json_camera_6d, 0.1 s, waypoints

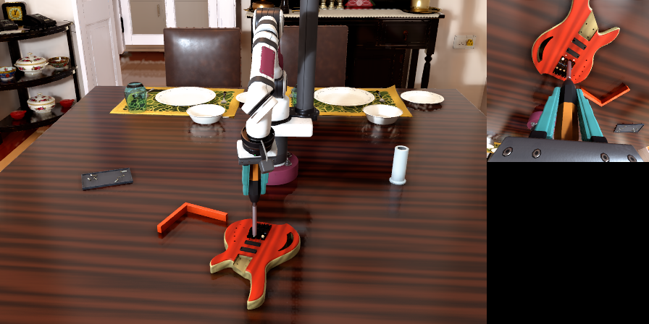R 25 62 1168, -3 71 70, -99 6 -10, 28. Camera 1467, -1 -91 -42
{"arm": {"position": [0.025, 0.062, 1.168], "rotation": [0.114, 0.698, -0.707, -0.993, 0.059, -0.102], "gripper": 0.028}}

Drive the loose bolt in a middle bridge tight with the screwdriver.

{"arm": {"position": [0.027, 0.061, 1.165], "rotation": [0.112, 0.701, -0.704, -0.993, 0.054, -0.105], "gripper": 0.017}}
